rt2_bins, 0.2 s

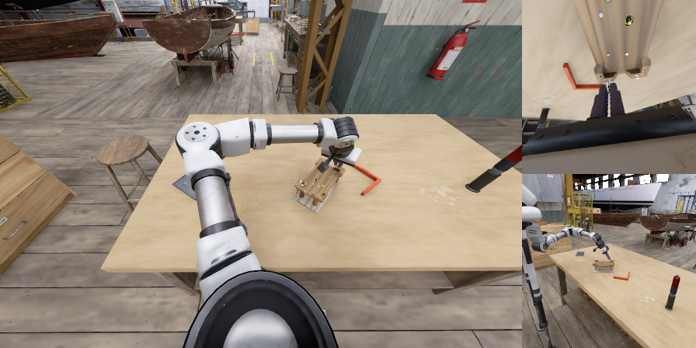R 737 -295 139, 39 -35 -85, 61 79 -5, 6. Base. Head 0 46. Camera 250 0 585, 69 0 -72, 0 -100 0

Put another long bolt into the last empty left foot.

0 129 116 119 137 124 112 255 128 128 128 128 128
